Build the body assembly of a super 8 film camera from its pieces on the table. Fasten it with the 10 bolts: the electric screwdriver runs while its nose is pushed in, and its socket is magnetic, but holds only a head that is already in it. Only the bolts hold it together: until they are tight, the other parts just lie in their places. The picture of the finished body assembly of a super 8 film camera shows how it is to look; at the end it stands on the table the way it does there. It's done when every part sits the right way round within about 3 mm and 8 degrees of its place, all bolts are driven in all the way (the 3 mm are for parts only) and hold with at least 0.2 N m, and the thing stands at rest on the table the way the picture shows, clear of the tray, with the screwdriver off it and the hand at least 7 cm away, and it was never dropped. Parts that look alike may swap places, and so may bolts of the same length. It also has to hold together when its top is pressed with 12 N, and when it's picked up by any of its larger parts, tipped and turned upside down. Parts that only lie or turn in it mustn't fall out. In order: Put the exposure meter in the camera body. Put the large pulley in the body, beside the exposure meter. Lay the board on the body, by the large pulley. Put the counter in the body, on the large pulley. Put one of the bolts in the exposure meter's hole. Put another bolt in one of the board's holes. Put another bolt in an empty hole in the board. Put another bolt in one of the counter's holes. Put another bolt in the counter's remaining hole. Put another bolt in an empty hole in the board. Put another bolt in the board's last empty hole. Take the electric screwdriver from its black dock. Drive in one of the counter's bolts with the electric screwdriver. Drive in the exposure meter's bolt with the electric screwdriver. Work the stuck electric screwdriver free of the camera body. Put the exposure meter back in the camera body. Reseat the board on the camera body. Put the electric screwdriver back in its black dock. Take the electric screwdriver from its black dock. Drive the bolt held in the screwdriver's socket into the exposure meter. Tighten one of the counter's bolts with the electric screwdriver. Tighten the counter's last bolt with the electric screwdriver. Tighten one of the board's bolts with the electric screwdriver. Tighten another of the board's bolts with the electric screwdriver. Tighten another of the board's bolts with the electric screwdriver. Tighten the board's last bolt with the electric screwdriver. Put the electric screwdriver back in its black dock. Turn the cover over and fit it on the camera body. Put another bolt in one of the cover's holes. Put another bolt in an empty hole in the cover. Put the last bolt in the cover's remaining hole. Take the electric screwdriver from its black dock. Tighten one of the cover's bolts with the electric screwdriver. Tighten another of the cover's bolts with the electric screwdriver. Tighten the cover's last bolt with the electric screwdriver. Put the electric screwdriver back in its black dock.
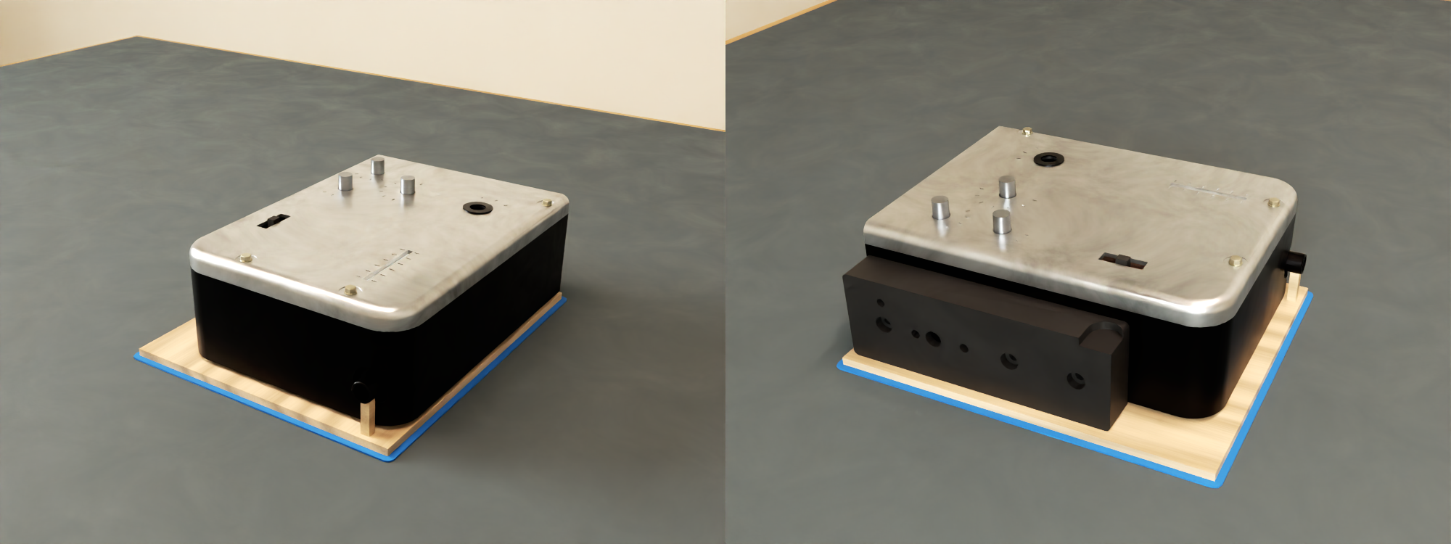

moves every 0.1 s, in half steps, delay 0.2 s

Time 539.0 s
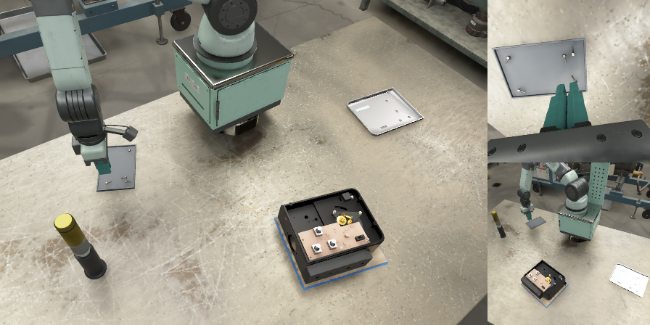C553 R425695385500600500523500403006e426564421

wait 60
R502500499
R506502501
R511506503
R521514503
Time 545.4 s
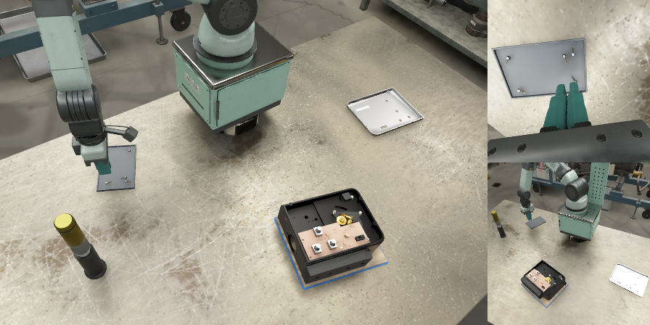C553 R425695384500600500523500403006e426564421

R526522505
R523530507
R515534505
R508532502
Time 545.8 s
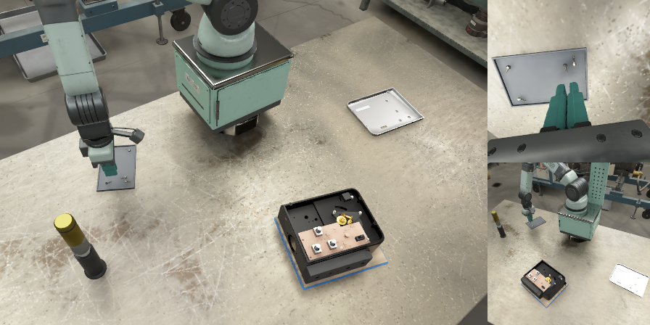C553 R430699385500600500523500403006e428565415

R502526499
R500518500
R498510501
hold
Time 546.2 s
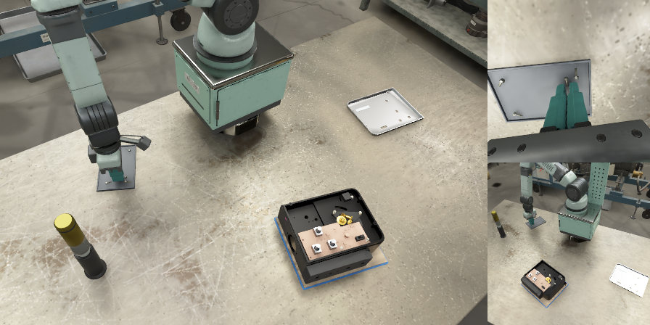C553 R431706386500600500523500403006e428569409

R500502500
hold
R500500500500500500494
hold
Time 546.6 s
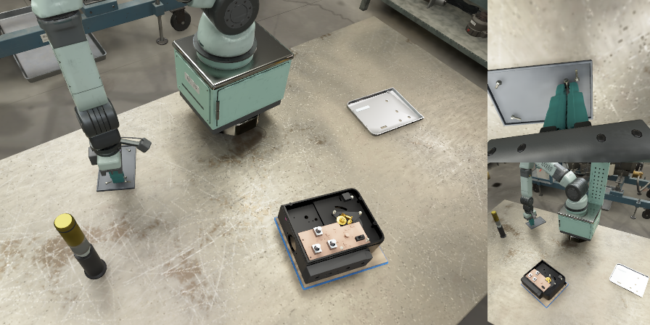C553 R431706386500600500523500403006e428570409

hold
hold
hold
hold
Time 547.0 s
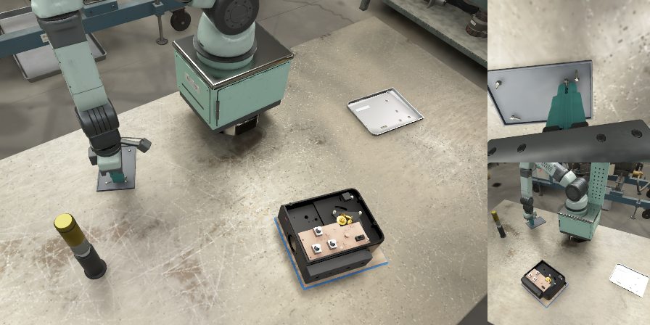C553 R431706386500600500523500403002e428570409

hold
hold
hold
Re513494483
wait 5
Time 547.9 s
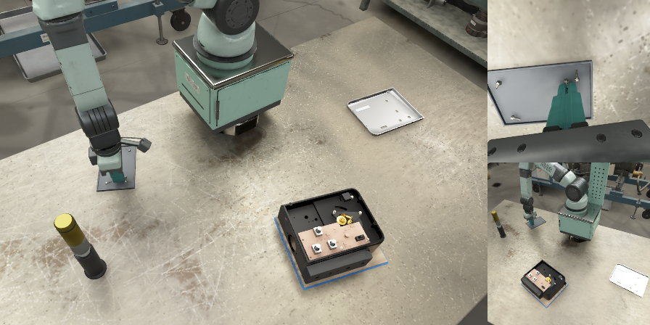C553 R431706386500600500523500403002e430569407

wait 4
R500494500
R500488500
R498488501
R498492501
R494496506
R490498511
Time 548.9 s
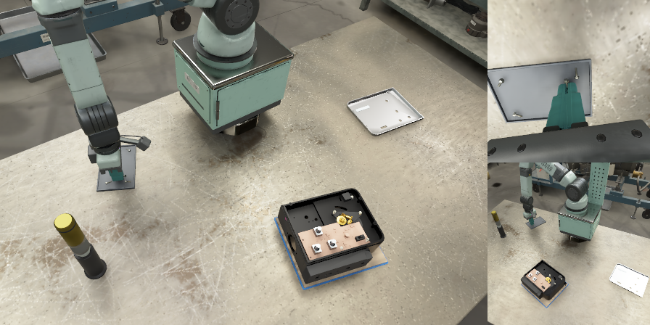C553 R431705386500600500523500403002e430568409

R488498515
R490500514
R494506509
R496510505
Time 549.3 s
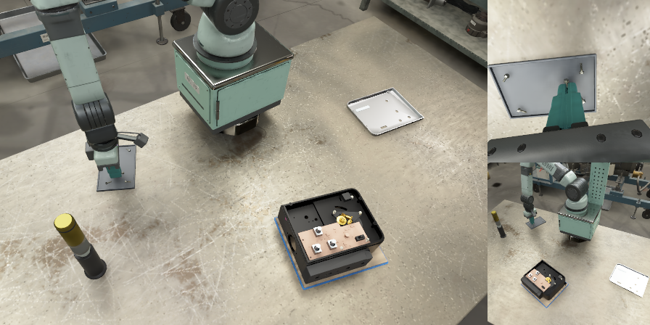C553 R429704388500600500523500403002e429567411

R498512501
R500510500500500500514
R500506500500500500508
hold
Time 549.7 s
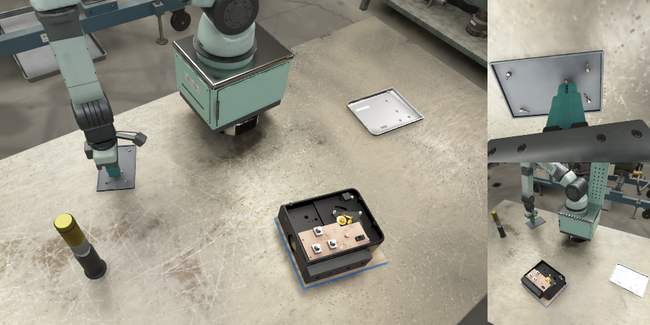C553 R428706389500600500523500403002e428568411

hold
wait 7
R502498499
R506498501
R511498503
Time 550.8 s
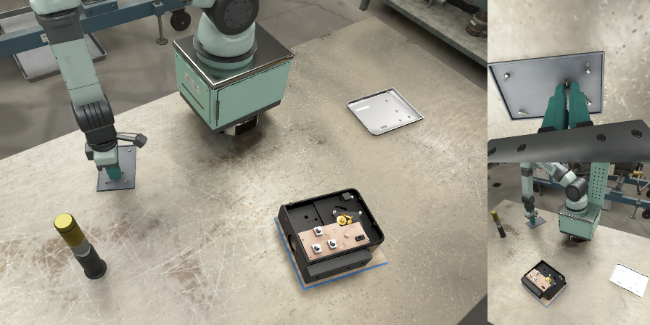C553 R428706389500600500523500403009e428569410

R519498505
R525500506
R528500506
R523502507
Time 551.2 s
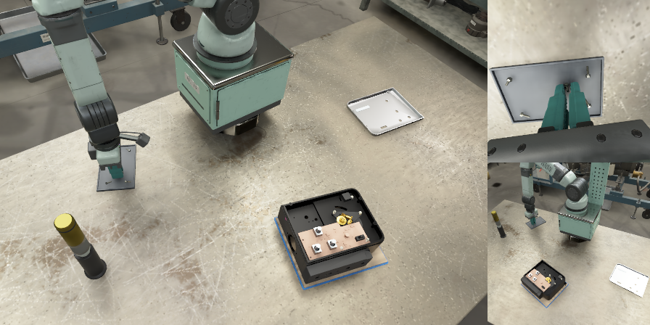C553 R431706390500600500523500403009e430568408

R514504503
R508504502
R504500502500500500491
R500500500
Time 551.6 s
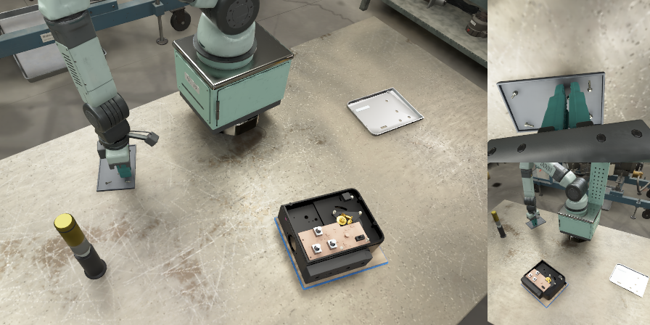C553 R436706391500600500523500403009e431568406

hold
hold
hold
hold
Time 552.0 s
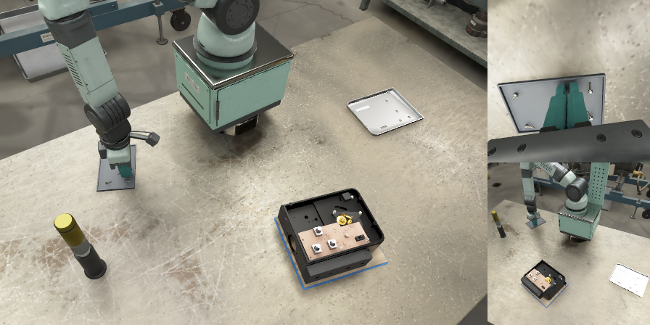C553 R436706391500600500523500403006e431568406

hold
hold
hold
hold
Re538492455
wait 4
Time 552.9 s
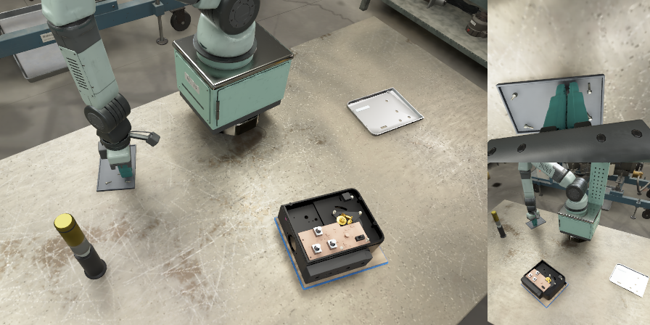C553 R436706391500600500523500403006e436567401

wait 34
R500496500
R500492500
R502484499
R502476496497500499500
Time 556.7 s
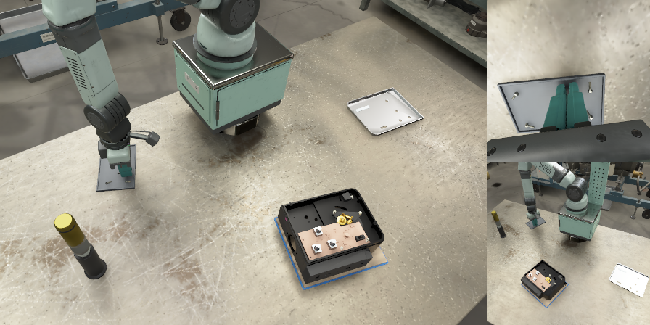C553 R436706391500600500523500403006e436566400

R506480482490502495500
R511488465483502487500
R521492442473504479500
R531492422465504470500
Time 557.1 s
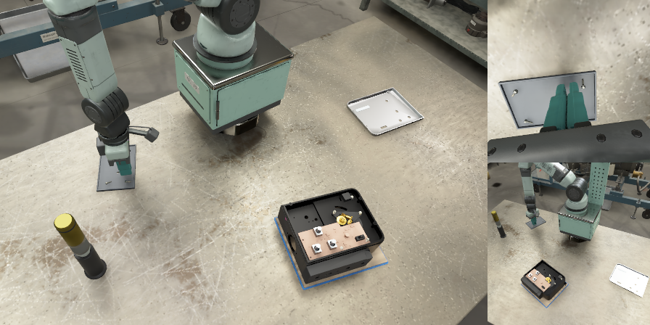C553 R437702388502600495522495403006e438563402

R541490411462506462500
R550486406465506458500
R559486409469504458500e472542504
R568486413475502456500
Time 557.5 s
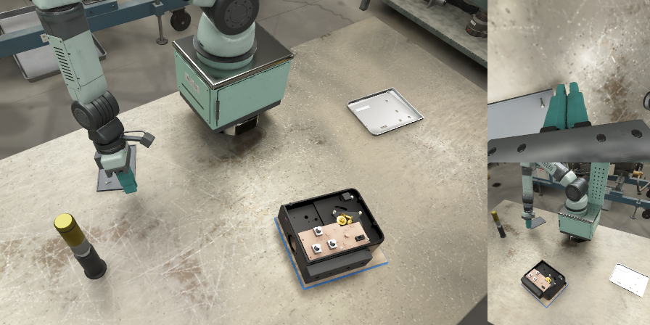C553 R444700371525592471514467407006e430566410

R576484418479502454500
R582484423486500455500
R587484432491498456500
R593484438494498457500
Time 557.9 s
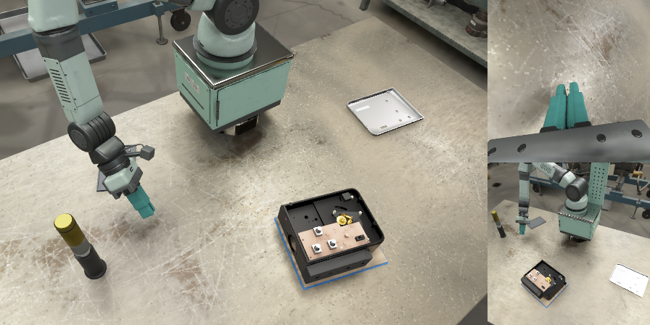C553 R460697353552574456498450413006e426576407

R597484444498496459500
R602482448504494460500
R605482456507492462500
R605482465508492464500
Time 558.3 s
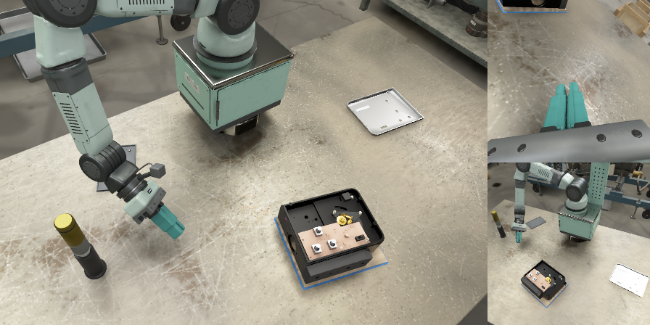C553 R480694340573553457485451414006e428586398

R605482472512492467500
R609480479514490470500
R606480486516488473500
R605482491517488475500
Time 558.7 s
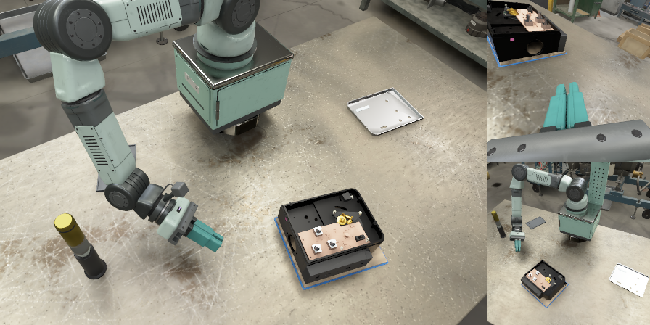C553 R503690333587535466479463409006e434595387

R602482501520488478500
R600480509520488483500
R594478515520488487500
R591476521521488489500
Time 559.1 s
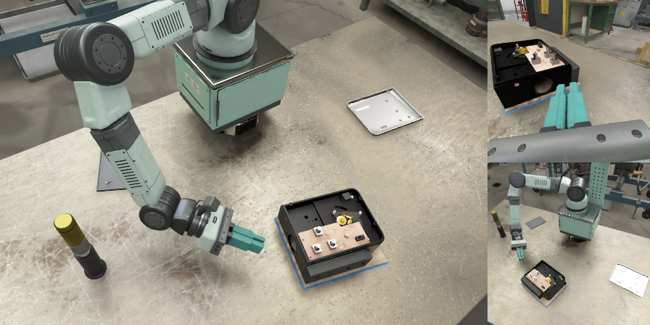C553 R526685332595523478483480404006e444600377

R581478525521490492500e536500478
R564484526517492494500
R543492520511494495500
R522502510506496499500
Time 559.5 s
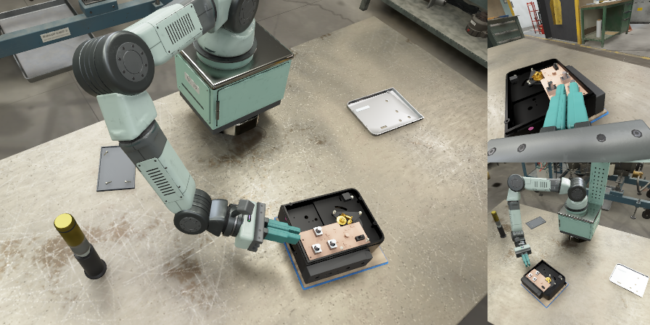C553 R546681337598518490490497401006e455601370

R508514505
R502522503
R501520502
R500512500
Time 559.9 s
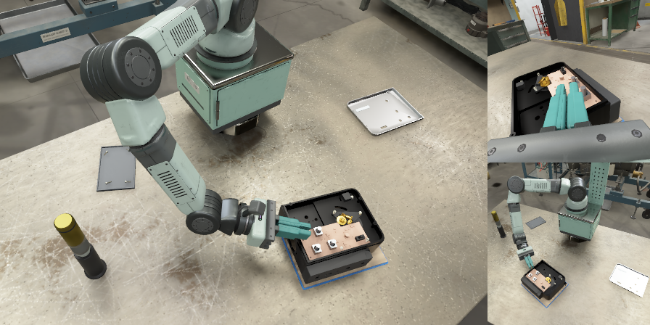C553 R549683339598518492492500400006e457603368

R499506498
hold
hold
hold
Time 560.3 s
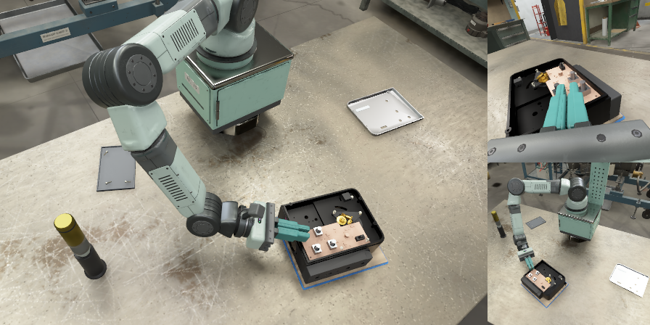C553 R549685339598518492492500400006e457604368

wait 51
R502502499
R502504499
R500504500
hold
hold
hold
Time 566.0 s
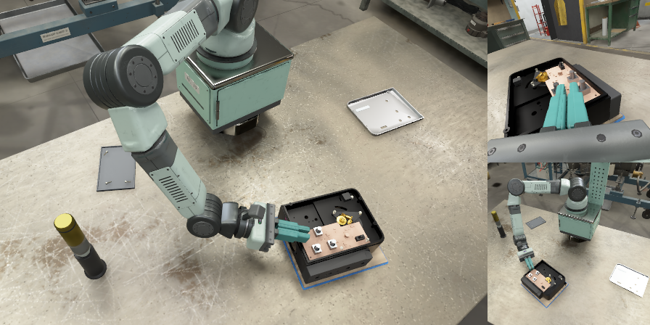C553 R549685339598518492492500400006e457605368

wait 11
R500500500498500501500
R500500500497500502500
R500500500497498502500
R500502500
R500504500
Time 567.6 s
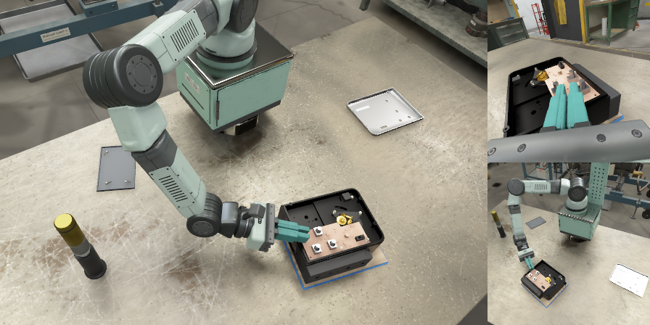C553 R549685339598519492492498400006e457605368

R500504500
R500504500
R500504500
hold
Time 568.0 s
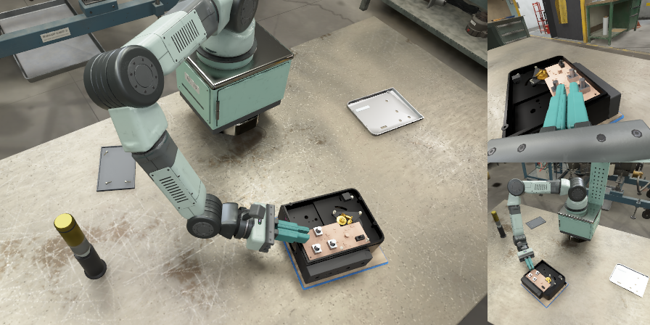C553 R549686339598519493493498400006e457605368

hold
hold
R500500500
Re511494495
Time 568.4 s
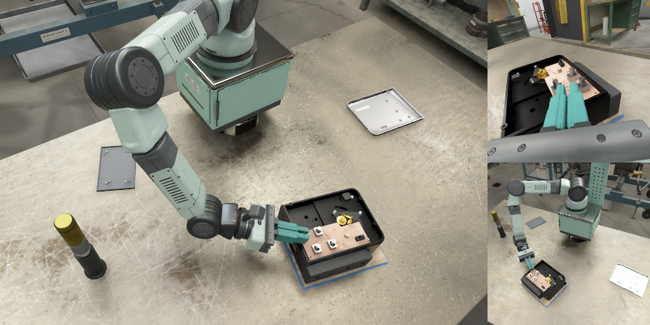C553 R549686339598519493493498400006e457605368

hold
hold
hold
hold
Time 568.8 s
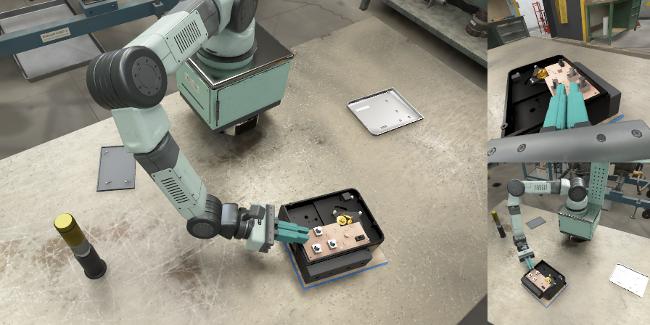C553 R549686339598519493493498400006e459604367

hold
hold
hold
hold
hold
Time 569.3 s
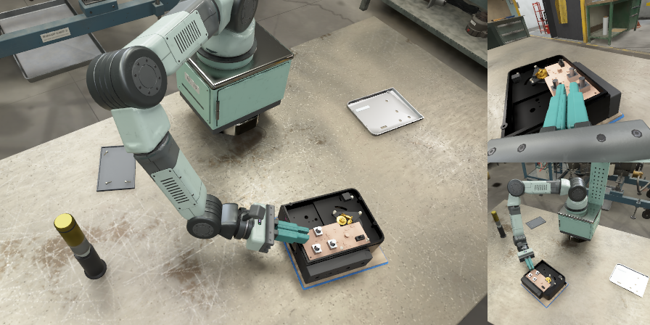C553 R549686339598519493493498400006e459605367

hold
hold
hold
hold
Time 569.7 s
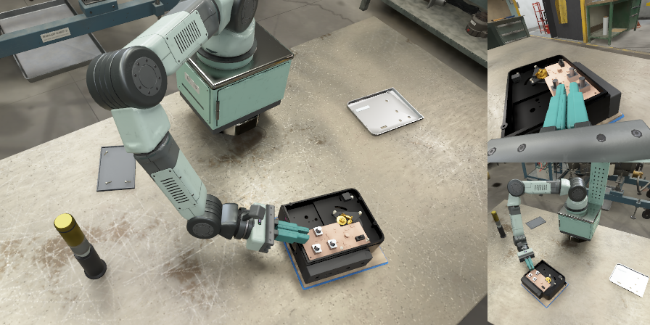C553 R549686339598519493493498400006e459605367

hold
hold
hold
R500500500500500500515
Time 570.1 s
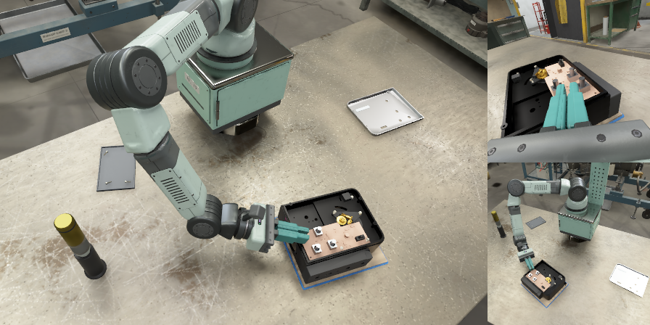C553 R549686339598519493493498400006e459605367

R500500500500500500504
hold
hold
hold
hold
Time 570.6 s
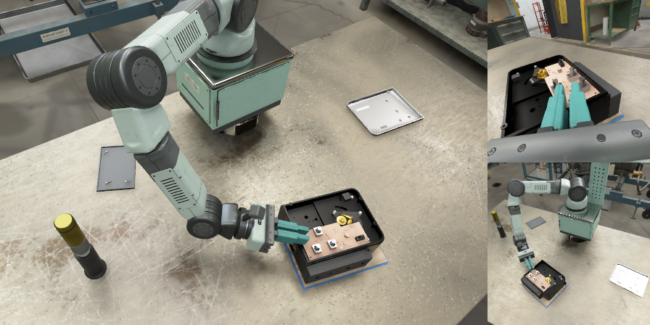C553 R549686339598519493493498400010e459605367

hold
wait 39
R500496500
R500490500
R499480498498502501500
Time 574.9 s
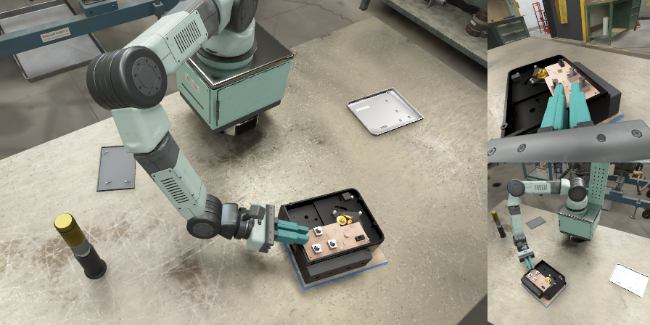C553 R549686339598519493493498400010e459605367

R496474498494502501500
R484466493481500507500
R473460486467500516500
R457448480453500522500
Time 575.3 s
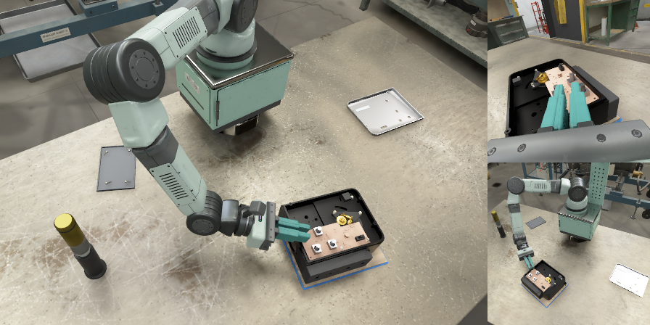C553 R549683338598519491492496400010e458601368

R443442476441498530500
R436438476437496535500
R431440479434492538500
R428446483438488541500
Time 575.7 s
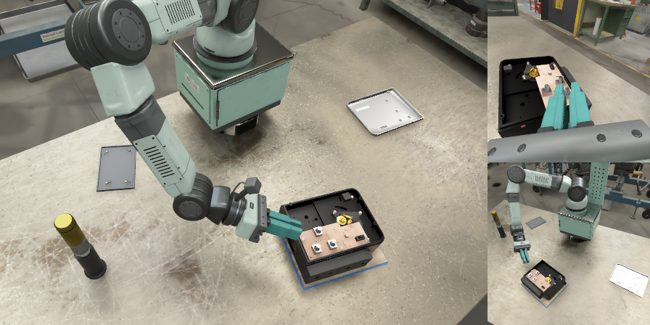C553 R538670334593533482498457410010e451581378

R428454486443486540500
R426458491445484541500
R425464497447480544500
R425470500451478547500
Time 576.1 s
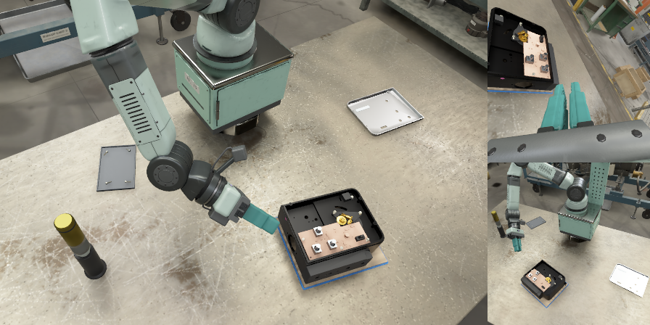C553 R522659330583548471523424439010e449563390

R421474502454476547500
R423480508459472547500
R420484515461468550500
R420492519467468549500
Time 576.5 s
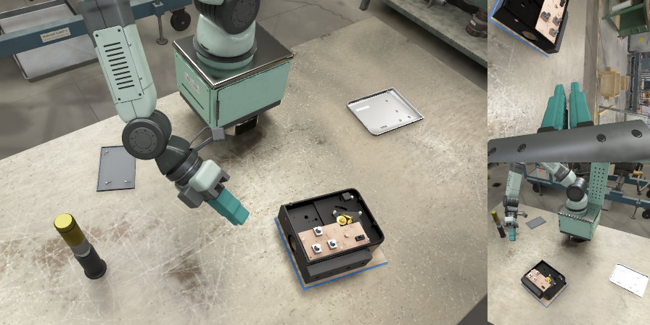C553 R506653330569563464558422475010e451550402

R422498522470466547500
R420504526473462547500
R422508530476460548500
R423514536480458548500
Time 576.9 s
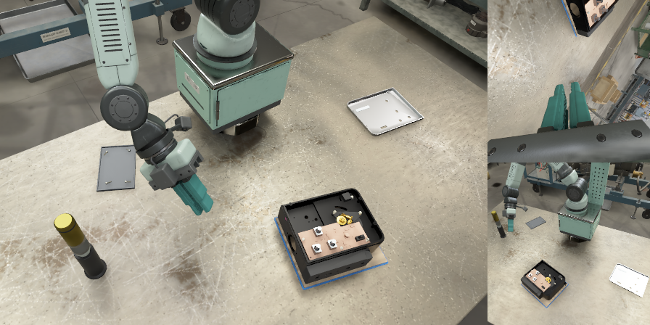C553 R491651334555574461582443506010e453544408

R425520542484458546500
R430526546488454545500
R432530547491454543500
R435536550495452541500
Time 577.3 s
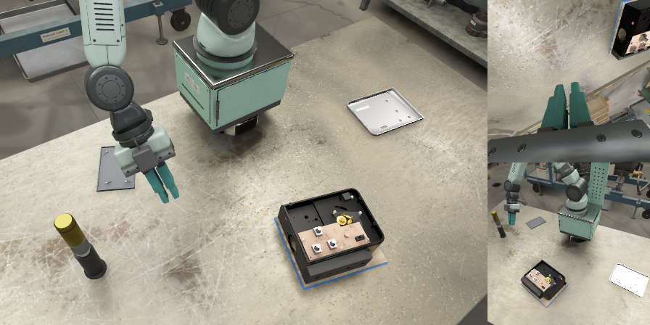C553 R474653342539585463589477540010e454540414

R437542553498450539500
R442546557502450537500
R445552560505448535500
R448560565508446532500
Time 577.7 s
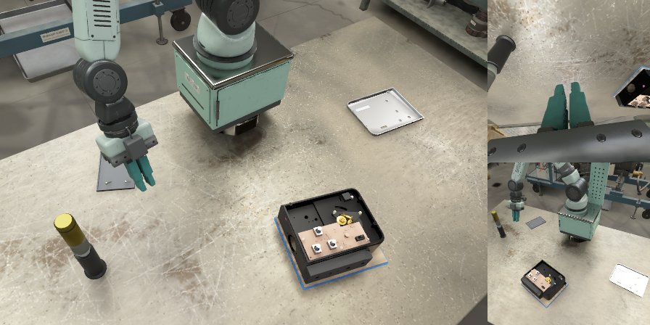C553 R460661352524593470571505570010e454540416

R452566567511446529500
R458568569513446525500
R462574571515446521500
R470574566518450517500
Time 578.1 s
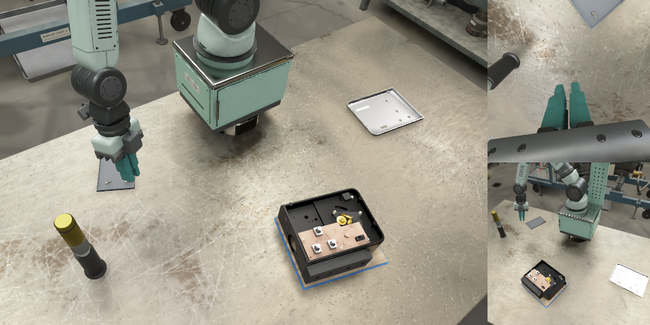C553 R449674366511598482536514592010e451543412

R478572559516454514500
R486554542512466509500
R491536527510478505500
R494520513
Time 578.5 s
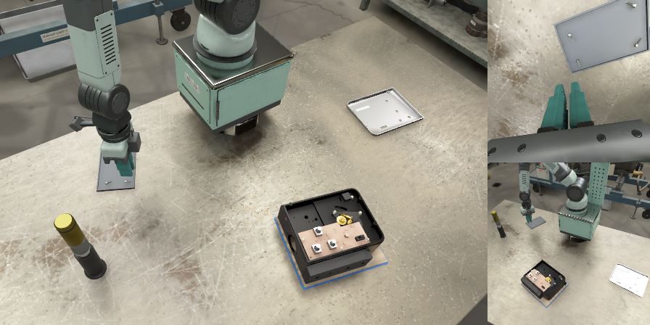C553 R442691381502600496493504600010e449554400

R498512504501498502500
hold
R500504500
hold
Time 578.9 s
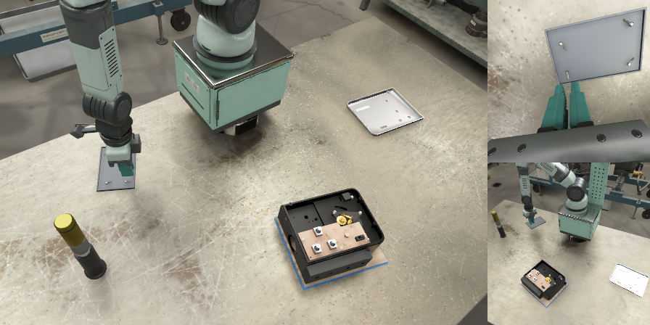C553 R441695384500600500486500599010e449556397

hold
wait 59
R497500499
R494502499
R487508498500498500500
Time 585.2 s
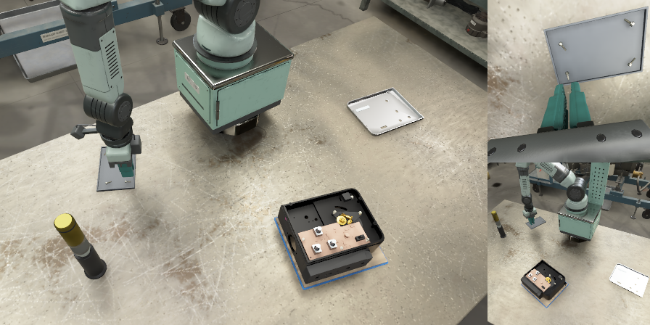C553 R441696384500600500486500599010e449557396

R477516498
R475522497500498500500
R479530497
R486532497500498500500
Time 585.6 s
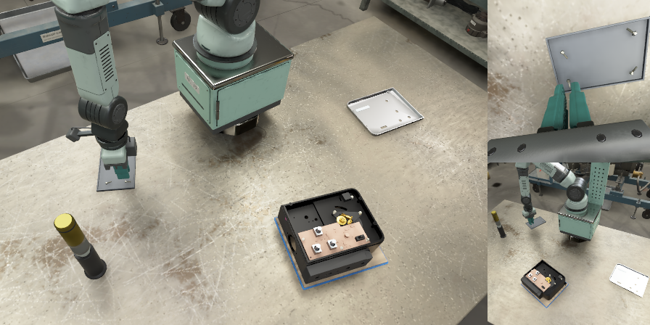C553 R437698383500600500486500599010e447558396

R493530500
R498526501
R500518500
R500510500
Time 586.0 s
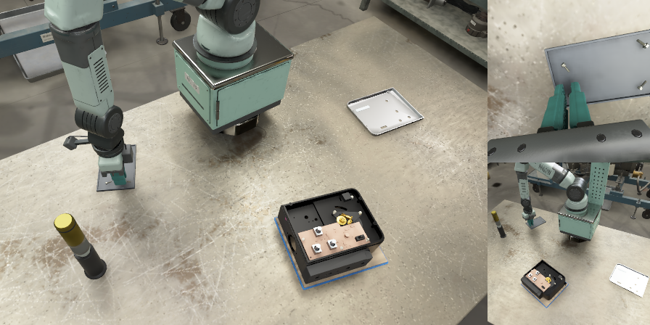C553 R434704383500600500484500599010e443565394

R500504500
R500502500
hold
R500500500500500500490
